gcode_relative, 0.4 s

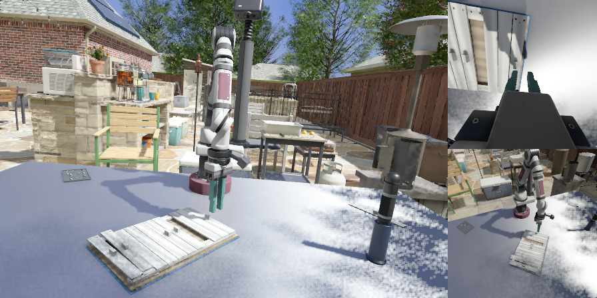R 304 38 57, 0 1 -100, -78 62 1, 21. Camera 1064 57 396, -98 -1 -21, -3 100 7

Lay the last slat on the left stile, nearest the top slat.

G91 G1 X-21.5 Y76.3 Z20.4 A1.8 B-0.3 C10.0 S19.7
